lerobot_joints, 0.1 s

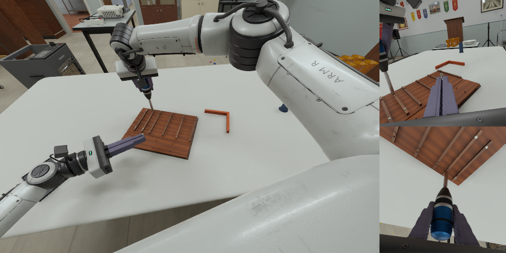R joints 104 0 -110 57 -96 66 -114, 685 -12 163, 53 -4 -85, 8 100 0, 37. L joints 23 51 -44 105 134 -36 95, 456 51 104, 26 -96 -13, -96 -26 1, 2. Torso joints 288. Base. Head -20 50. Camera 142 -26 492, 60 -22 -77, -34 -94 0
{"right_j1.pos": 103.8, "right_j2.pos": 0.4, "right_j3.pos": -110.1, "right_j4.pos": 56.9, "right_j5.pos": -96.5, "right_j6.pos": 65.9, "right_j7.pos": -114.4, "right_grip.pos": 29, "left_j1.pos": 23.4, "left_j2.pos": 50.7, "left_j3.pos": -44.2, "left_j4.pos": 104.7, "left_j5.pos": 133.6, "left_j6.pos": -36.1, "left_j7.pos": 95.1, "left_grip.pos": 1, "t1.pos": 287.5, "forward.pos": 0.0, "left.pos": 0.0, "turn_left.pos": 0.0, "pan.pos": -19.9, "tilt.pos": 50.1}

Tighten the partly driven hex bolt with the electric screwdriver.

{"right_j1.pos": 103.6, "right_j2.pos": 0.4, "right_j3.pos": -110.2, "right_j4.pos": 56.9, "right_j5.pos": -96.5, "right_j6.pos": 65.7, "right_j7.pos": -114.3, "right_grip.pos": 21, "left_j1.pos": 23.4, "left_j2.pos": 50.7, "left_j3.pos": -44.3, "left_j4.pos": 104.6, "left_j5.pos": 133.6, "left_j6.pos": -36.1, "left_j7.pos": 95.1, "left_grip.pos": 0, "t1.pos": 287.6, "forward.pos": 0.0, "left.pos": 0.1, "turn_left.pos": 0.0, "pan.pos": -19.9, "tilt.pos": 50.1}
